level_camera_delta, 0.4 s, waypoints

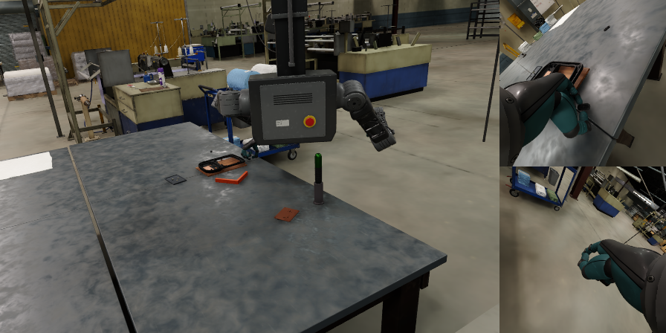R 669 707 2134, 2 100 8, 24 -8 97, 0, tips 33 78 94, 28 110 122, 6 40 64, -10 38 59. L -54 765 2093, 0 100 0, 100 0 -3, 9, tips 17 -30 106, 18 -64 108, 7 -44 74, -10 -40 66. Base. Camera 772, -3 36 93, 100 8 0

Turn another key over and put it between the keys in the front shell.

R500500500501500500500t500500500i500500500m500500500r500501500 L500504500500500500499t499499500i500501500m500500500r500500499 B500500500
